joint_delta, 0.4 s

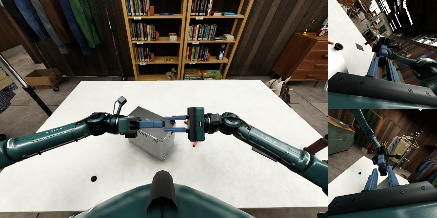R joints 34 46 -53 110 -41 40 51, 390 -14 301, 0 100 0, 71 0 70, 26. L joints 51 52 -75 110 -16 34 -59, 391 13 301, 0 -100 0, -71 0 70, 23. Torso joints 460. Base. Camera 112 -1 633, 73 -1 -68, -1 -100 0

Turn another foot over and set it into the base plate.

R499501501500501501499514 L500502501500500501500477 B500500500
